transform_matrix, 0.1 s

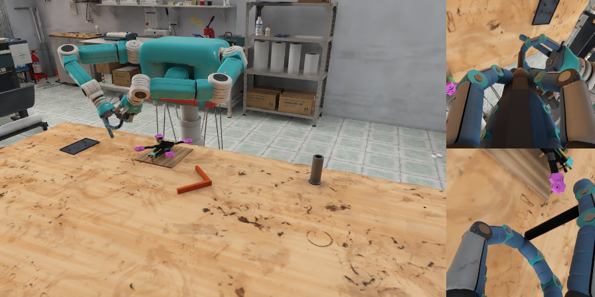R 419 -133 98, 12 66 -74, 98 -18 0, 0, tips 0 -5 111, 75 0 122, 0 6 111, -75 0 122. L 461 -44 192, -32 -66 -68, 79 -58 19, 28, tips 0 21 122, 21 0 122, 0 -21 122, -20 0 122. Base. Camera 1450 790 635, -83 -34 -44, -38 93 0
right matrix: 0.131 0.984 0.118 0.419 0.729 -0.176 0.661 -0.133 0.671 -0.001 -0.741 0.098; gripper: 0.000; thumb: 0.000 -0.005 0.111; index: 0.075 0.000 0.122; middle: 0.000 0.006 0.111; ring: -0.075 0.000 0.122
left matrix: 0.524 0.790 -0.319 0.461 0.476 -0.582 -0.660 -0.044 -0.707 0.194 -0.681 0.192; gripper: 0.028; thumb: 0.000 0.021 0.122; index: 0.021 0.000 0.122; middle: 0.000 -0.021 0.122; ring: -0.020 0.000 0.122
base: 0.000 0.000 0.000

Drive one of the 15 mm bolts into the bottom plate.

right matrix: 0.130 0.984 0.118 0.419 0.730 -0.175 0.661 -0.132 0.671 0.000 -0.741 0.099; thumb: 0.000 0.010 0.097; index: 0.076 0.000 0.122; middle: 0.000 -0.018 0.084
left matrix: 0.609 0.729 -0.311 0.461 0.413 -0.627 -0.660 -0.044 -0.677 0.274 -0.683 0.192; gripper: 0.013; thumb: 0.000 -0.005 0.105; index: -0.015 0.002 0.094; middle: -0.002 0.015 0.096; ring: 0.016 0.002 0.096
